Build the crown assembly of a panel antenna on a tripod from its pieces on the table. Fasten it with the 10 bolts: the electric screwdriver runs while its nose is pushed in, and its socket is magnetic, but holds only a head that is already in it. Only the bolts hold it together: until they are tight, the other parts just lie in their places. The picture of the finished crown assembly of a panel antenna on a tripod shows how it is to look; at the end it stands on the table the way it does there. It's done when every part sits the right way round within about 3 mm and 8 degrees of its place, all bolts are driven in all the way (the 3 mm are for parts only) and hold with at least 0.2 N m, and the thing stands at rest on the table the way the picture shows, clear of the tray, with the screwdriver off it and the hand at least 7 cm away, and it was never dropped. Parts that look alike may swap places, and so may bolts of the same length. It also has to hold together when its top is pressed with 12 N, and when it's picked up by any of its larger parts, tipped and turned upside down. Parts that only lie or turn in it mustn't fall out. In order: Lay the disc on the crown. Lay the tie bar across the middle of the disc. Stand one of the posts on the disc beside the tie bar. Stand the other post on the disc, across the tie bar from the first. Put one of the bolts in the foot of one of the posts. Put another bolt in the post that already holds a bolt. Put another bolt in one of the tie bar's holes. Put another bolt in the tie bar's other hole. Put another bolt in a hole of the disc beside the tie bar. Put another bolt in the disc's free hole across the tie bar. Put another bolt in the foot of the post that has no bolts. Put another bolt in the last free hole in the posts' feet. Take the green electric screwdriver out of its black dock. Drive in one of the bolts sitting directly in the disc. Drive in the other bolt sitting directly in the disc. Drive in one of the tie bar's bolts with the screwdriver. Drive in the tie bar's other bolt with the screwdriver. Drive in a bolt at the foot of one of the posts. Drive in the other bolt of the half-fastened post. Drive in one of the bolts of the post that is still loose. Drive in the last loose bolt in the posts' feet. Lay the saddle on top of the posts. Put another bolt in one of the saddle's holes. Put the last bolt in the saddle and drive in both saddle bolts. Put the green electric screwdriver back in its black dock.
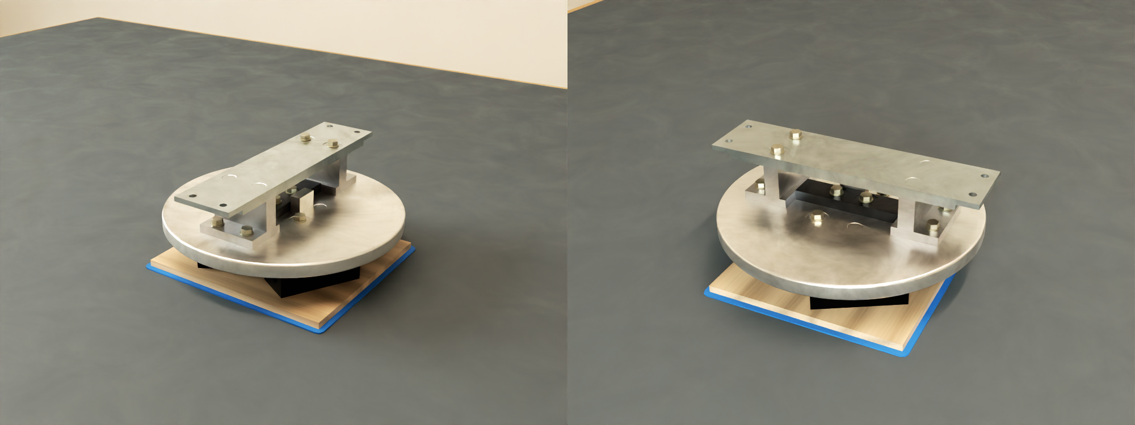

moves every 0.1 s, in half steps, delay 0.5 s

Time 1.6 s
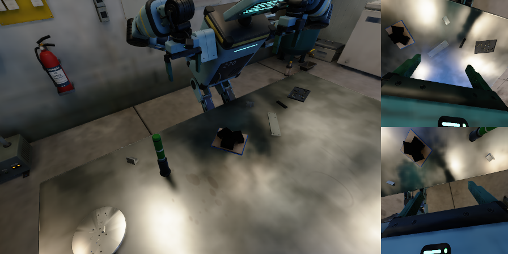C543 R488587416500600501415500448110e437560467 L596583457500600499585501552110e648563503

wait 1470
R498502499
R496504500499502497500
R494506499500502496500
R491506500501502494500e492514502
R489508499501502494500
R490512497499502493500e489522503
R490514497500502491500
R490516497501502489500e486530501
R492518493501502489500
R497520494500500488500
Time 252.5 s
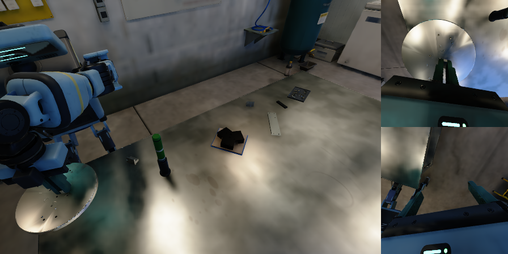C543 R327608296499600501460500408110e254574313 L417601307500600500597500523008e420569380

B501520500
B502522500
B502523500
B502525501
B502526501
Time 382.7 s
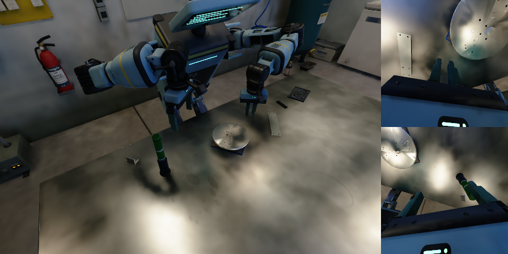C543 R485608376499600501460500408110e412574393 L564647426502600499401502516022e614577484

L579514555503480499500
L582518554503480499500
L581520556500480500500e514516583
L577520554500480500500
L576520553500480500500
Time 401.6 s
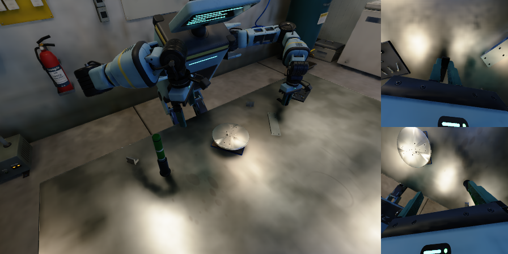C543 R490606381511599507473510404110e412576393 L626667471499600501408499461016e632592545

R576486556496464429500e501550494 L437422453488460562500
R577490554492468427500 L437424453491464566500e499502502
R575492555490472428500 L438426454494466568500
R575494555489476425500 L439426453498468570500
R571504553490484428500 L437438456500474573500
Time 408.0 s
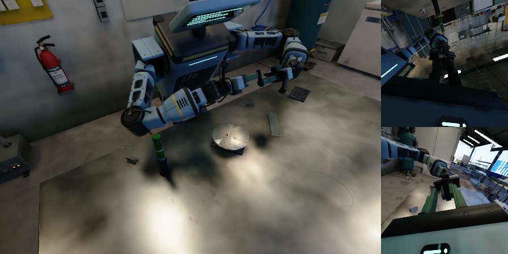C543 R558598430585501552545449427035e439618388 L568607429414499448545450426016e633597533

R517502511500500500500e517490498
R511500509
hold
hold
R501500498500500500465
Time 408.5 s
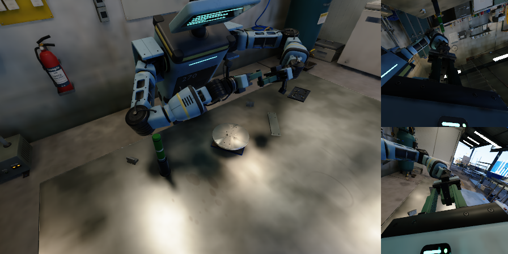C543 R563598433585500552545450426035e444618387 L568607429414499448545450426016e633597533

R500500500
hold
hold
hold
hold
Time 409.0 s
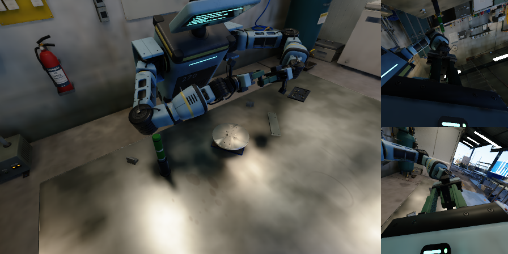C543 R566598435585500552545450426035e447616387 L568607429414499448545450426016e633597533

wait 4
L501498498500500500515
hold
L500500500
hold
hold
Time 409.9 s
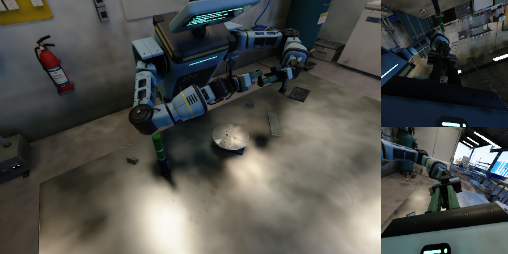C543 R566598435585500552545450426016e447617387 L568607430414499449545450426016e633597533

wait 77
R497500498 L503500502
R492502493499500502500 L510500508
R485510490493500508500 L520500513501500498500
R477518487489500517500 L530500521502500497500
R473534483479498530500e471428486 L540498531506500490500
R467548477472498542500 L552496542514500478500
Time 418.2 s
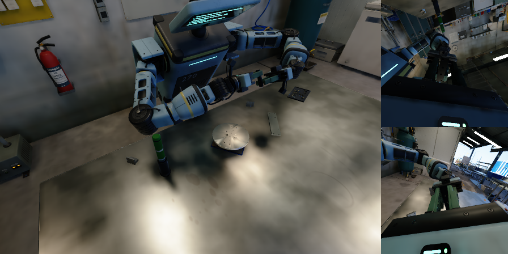C543 R566598435585500552545450426016e447617387 L568607429414499449545450426031e633597533

R465560472465500551500 L558494553524502465500
R467570465458500559500 L558492560531502453500e489450549
R465578460458498564500 L563494564537500441500
R462584461458498564500 L566498566542498436500e491466525
R460588462458498564500e551436510 L570502568543498435500e495482509
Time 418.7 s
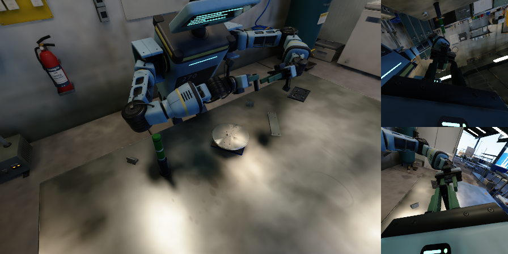C543 R561602432584515552552450431016e442608385 L574607434414504449543450425031e632595539

R457586462458496564500 L573502570544498433500
R457584462459496562500e570452518 L577504572544498433500e500484488
R459584466464496558500 L577508572542498432500
R467578473469498547500 L570510568539498437500
R476570482476498535500e559496517 L558506560534498448500
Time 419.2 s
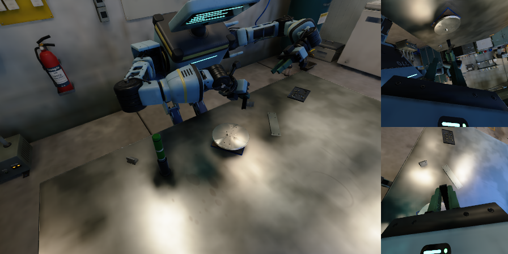C543 R552622423559572536577463448016e444585385 L591605451428555457522460411031e630585551

R485560490485498524500 L543506547527500460500
R496546495493498512500 L526506531518500471500
R500532500 L512504516510502485500
R502520501 L503502506505502496500
R502510501
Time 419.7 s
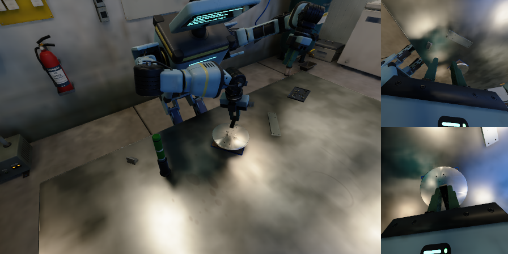C543 R541644413511599506591493459016e461576389 L611607470477596486509488401031e629581550

hold
hold
hold
hold
hold
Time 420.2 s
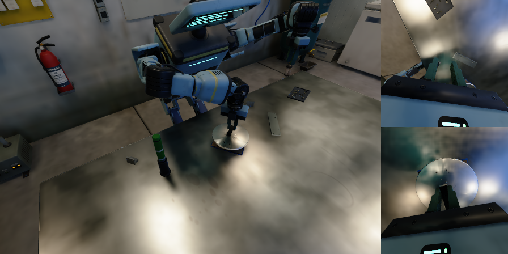C543 R539656411499600499592500460016e468579391 L618608478499600500508500400031e629580549

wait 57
R500502500497500496500
R503508499497500489500
R503510499497500489500
R500510500
R502510501
R502510501
R500508500
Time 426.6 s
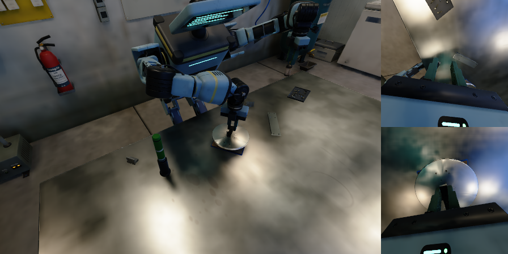C543 R539657412500600499592499460016e468579391 L618608478499600500507500400031e629580549

R497506501
R497506501
R497506501
R500506500e502496501
R500508500
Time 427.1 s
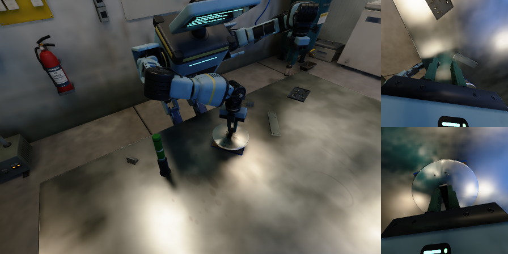C543 R539659412505600497591494460016e466580390 L618608478499600500507500400031e629580549

hold
L501502498
hold
hold
hold
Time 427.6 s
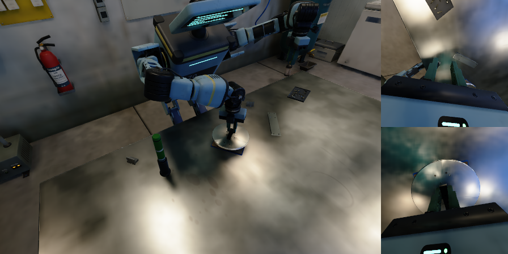C543 R539661412505600497591494460016e467581390 L618608478499600500507500400031e629579549

hold
hold
R500504500
R502500501
R503500499
R505502498
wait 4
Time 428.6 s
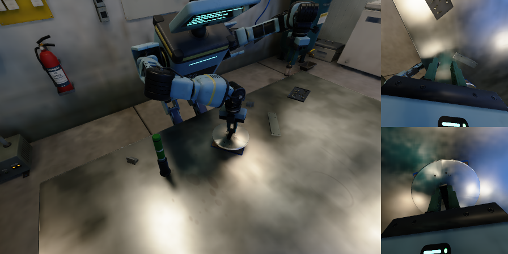C543 R539661412505600497592494460016e467580390 L618608477499600500507500400031e629579549

hold
hold
hold
hold
hold
hold
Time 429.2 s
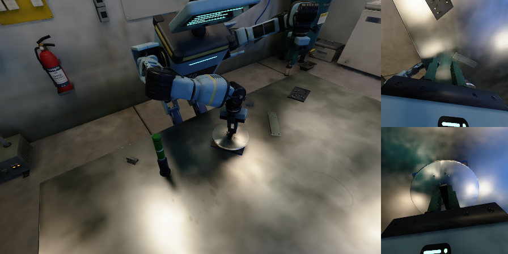C543 R540661411505600497592494460016e467580390 L618608478499600500507500400031e629579549

hold
R500500500
R499500502
R496500503
hold
R497500498
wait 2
R500502500
R501506498
R501508498
R499508497
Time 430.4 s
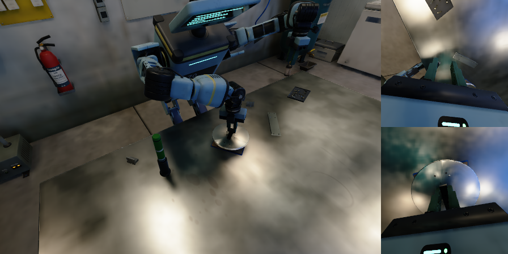C543 R539661412505600497591494460016e467580390 L618608477499600500507500400031e629579549

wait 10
R501502498
R501500498
R501498498
R501500498
R501504498
R500508500
R500508500
R500510500
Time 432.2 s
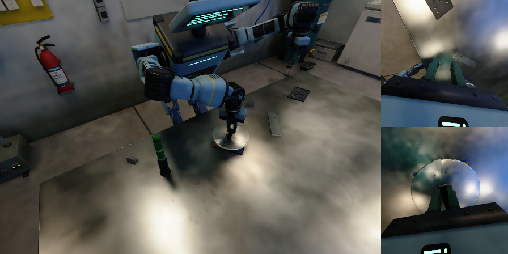C543 R539661411505600497592494460016e467581390 L618608477499600500507500400031e629579549

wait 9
R499506502
R501502503
R501500503
R503500504
R503502504
R501504503
R499506502
R500508500
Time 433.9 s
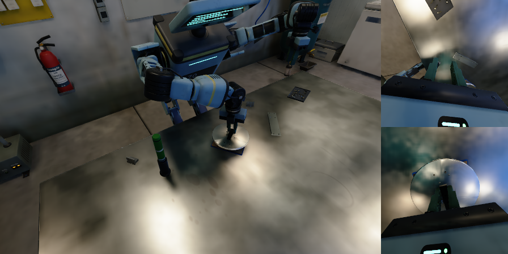C543 R539661411505600497591494460016e467581390 L618608478499600500507500400031e629579549

hold
hold
hold
hold
hold
hold
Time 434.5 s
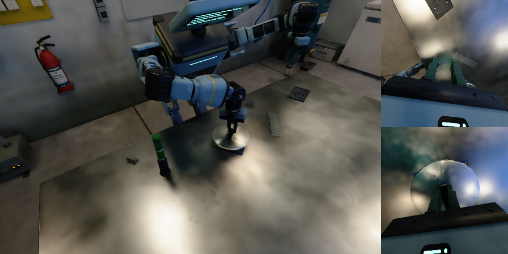C543 R540661412505600497592494460016e467581390 L618608478499600500507500400031e629579549

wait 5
R497502501
R496500500
R496498500
R497500498
R498504499
R497506501
R497508501
hold
hold
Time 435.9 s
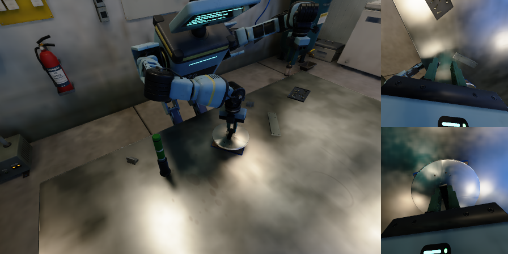C543 R539661412505600497591494460016e466581390 L618608477499600500507500400031e629579549

hold
L500500500
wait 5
R497506501
R498502503e503492502
R498498503 Le500502500
R499498506e502496501
Le501508498
R498502503e502496501
R497508501 Le501506498
R497506501
hold
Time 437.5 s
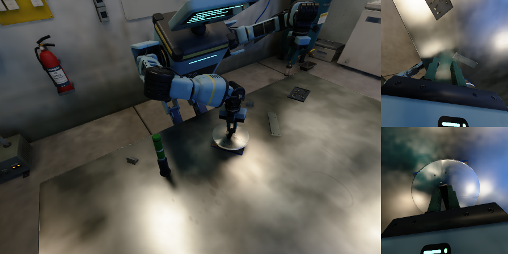C543 R539660412506600497592494460016e466580390 L618608477499600500507500400031e629578549

hold
hold
hold
hold
hold
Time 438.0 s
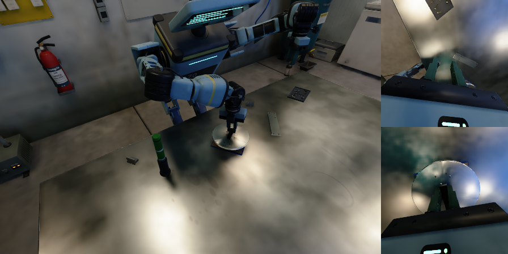C543 R539661412505600497592494460016e467581390 L618608478499600500507500400031e629579549

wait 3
R497504501
R498498499
R500498496
R501498494
R502500497
R501502498
R500504500
R500506500
hold
hold
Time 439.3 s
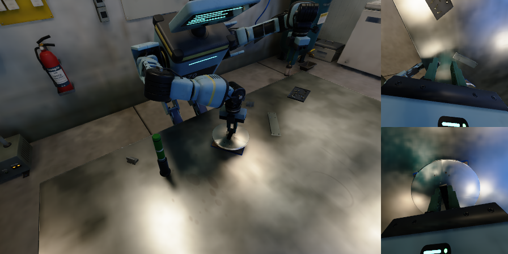C543 R539661411505600497592494460016e467581390 L618608478499600500507500400031e629579549

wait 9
R500502500
R497498501
R496498503e497490501
hold
R497502501
R497506501
R497508501
R497508501
hold
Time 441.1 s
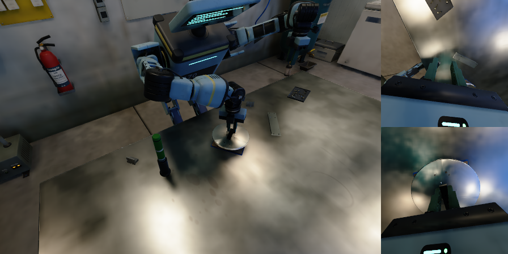C543 R539660411505600497591494460016e466580390 L618608477499600500507500400031e629579549

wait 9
R497504501
R496500503
R496498503
R495500504
R495502504
R495504504
R495508504
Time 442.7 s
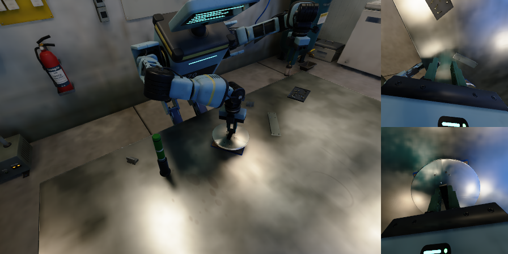C543 R539661411505600497592494460016e466580390 L618608478499600500507500400031e629579549

hold
hold
hold
hold
hold
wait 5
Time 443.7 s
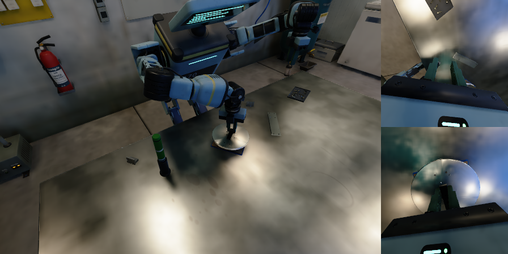C543 R539661411506600497592493460016e466580390 L618608478499600500507500400031e629579549

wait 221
R495510504
hold
hold
hold
hold
hold
hold
hold
hold
hold
hold
hold
hold
hold
hold
hold
hold
hold
hold
hold
hold
hold
hold
R496506503
R498502503
R499502502
hold
hold
hold
R498504503
hold
hold
hold
hold
hold
hold
hold
hold
hold
hold
hold
hold
hold
hold
hold
hold
hold
hold
hold
hold
hold
hold
hold
hold
hold
hold
hold
hold
hold
hold
hold
hold
hold
hold
hold
hold
hold
hold
hold
hold
hold
hold
hold
hold
hold
hold
hold
hold
hold
hold
hold
hold
hold
hold
hold
hold
hold
hold
hold
hold
hold
hold
hold
hold
hold
hold
hold
hold
hold
hold
hold
hold
hold
hold
hold
hold
hold
hold
hold
hold
hold
hold
hold
hold
hold
hold
hold
hold
hold
hold
hold
hold
hold
hold
hold
hold
hold
hold
hold
hold
hold
hold
hold
hold
hold
hold
hold
hold
hold
hold
hold
hold
hold
hold
hold
hold
hold
hold
hold
hold
hold
R501502503
R501498503
R501496503
R502498501
hold
hold
R500502500
R500504500
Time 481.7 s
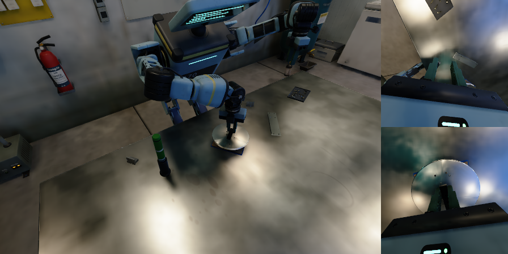C543 R539660412505600497592494460016e467580390 L618608478499600500507500400031e629579549

R500504500
hold
R500504500
hold
hold
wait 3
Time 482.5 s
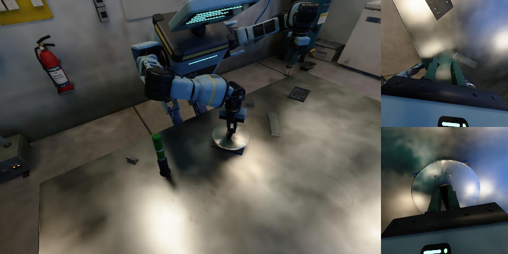C543 R539661412505600497592494460016e467581390 L618608478499600500507500400031e629579549

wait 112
R500504500500500500515
R500502500500500500509
R496502503
R497502501
hold
hold
hold
hold
hold
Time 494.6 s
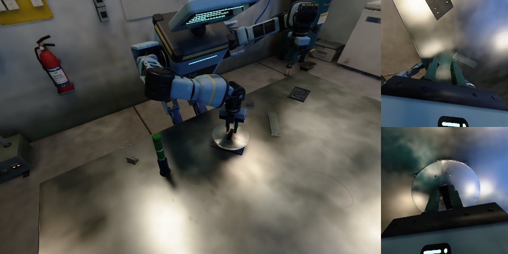C543 R539661412505600497592494460025e467581390 L618608478499600500507500400031e629579549

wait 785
R500500500
R500494500
R497484501
R492472498
R484462496
R470456492e464468499
R452454487
R433454481499500502500
R421456477
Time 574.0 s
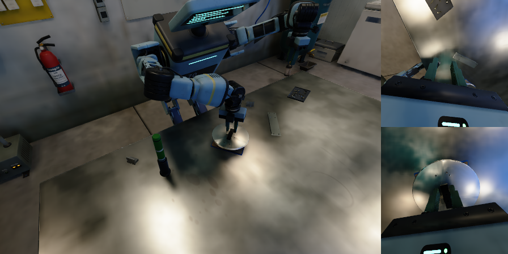C543 R539660412505600497592494460025e466580390 L618608478499600500507500400031e629579549

R412460474501498503500e405480498
R408462472
R409464475
R407470474501500503536e401496514
R407480474
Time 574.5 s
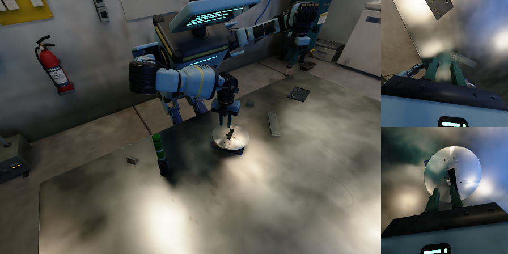C543 R528647409505600497592494460025e454573389 L618608478499600500507500400031e629579549

R406488475500500504500
R404496475
R404498474
R402504475499498502500
R402506475
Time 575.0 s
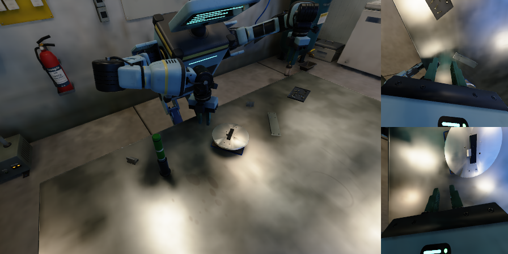C543 R506638403504600497592495461025e426570390 L618608478499600500507500400031e629579549

R406508475501500503500
R408512476500500504500
R409524475
R411534476
R411540476
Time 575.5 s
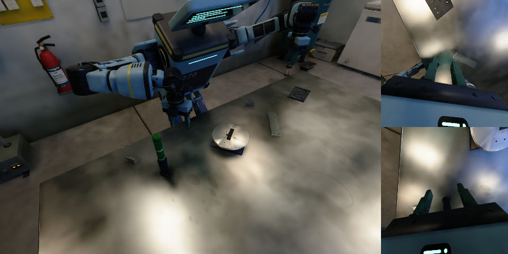C543 R480636396502600497592497461061e398578399 L618608478499600500507500400031e629578549

R412542477499500502500
R412544477500498504500
R416544479e467538555
R427544483
R442544486
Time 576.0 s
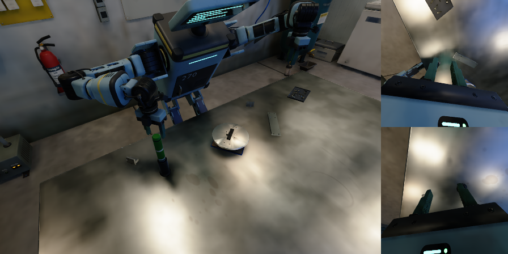C543 R451641389501600497592498462061e378591414 L618608478499600500507500400031e629578549

R463536489
R478530495
R490520497
R497514498
hold
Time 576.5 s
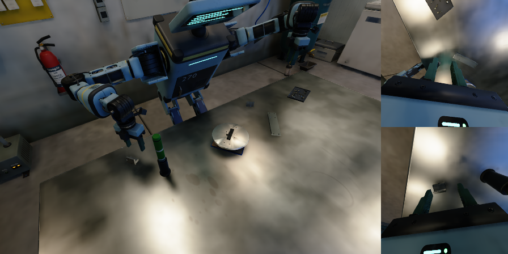C543 R428653383499600497593500463061e367601430 L618608478499600501507501400031e629580549

hold
hold
hold
hold
hold
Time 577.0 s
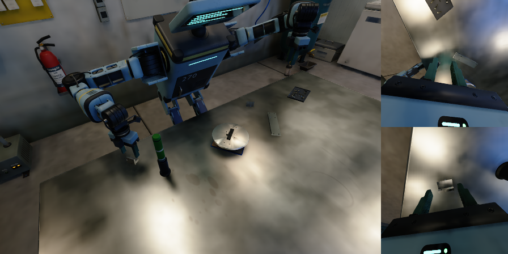C543 R422661381499600497593500463061e365602434 L618608478499600500507500400031e629579549

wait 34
R500502500
R501508498
R499514497
R499520497
R499526497
R499528497
R498526499
R500522500
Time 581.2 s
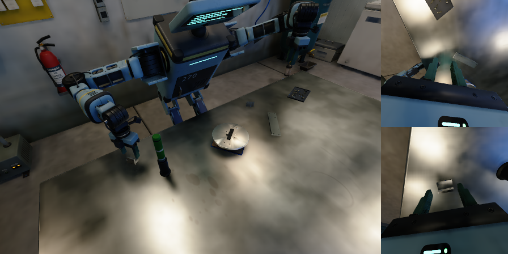C543 R423662381499600497593500463061e366602434 L618608478499600500507500400031e629579549

R500518500
R498514499
R498508499
hold
hold
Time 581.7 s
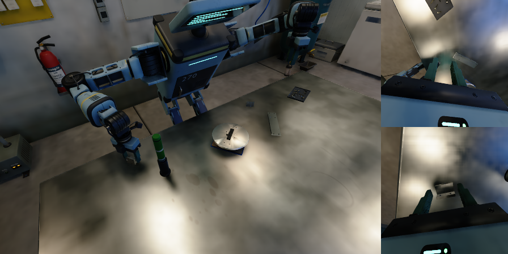C543 R422669380499600497593500463061e366602432 L618608478499600500507500400031e629579549

R500500500500500500460
R500500500500500500460
R500500500500500500460
R500500500500500500460
R500500500500500500490
R500500500500500500490
